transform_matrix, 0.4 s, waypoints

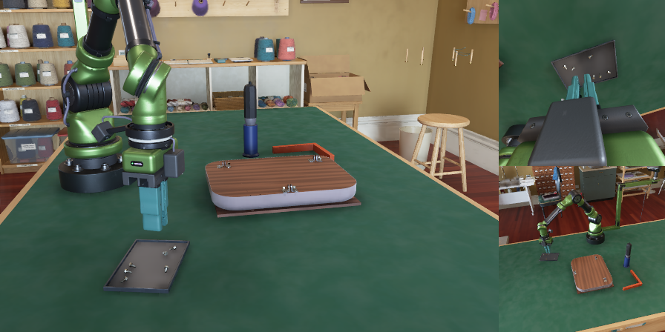R 156 -421 76, -3 1 -100, -37 -93 0, 10. Camera 200 -1078 375, 15 94 -32, 99 -16 -1
matrix: 0.927 -0.374 -0.026 0.156 -0.374 -0.927 0.011 -0.421 -0.028 -0.001 -1.000 0.076; gripper: 0.010

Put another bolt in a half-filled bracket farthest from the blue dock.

matrix: 0.954 -0.299 -0.008 0.127 -0.299 -0.954 0.003 -0.452 -0.009 0.000 -1.000 0.047; gripper: 0.020
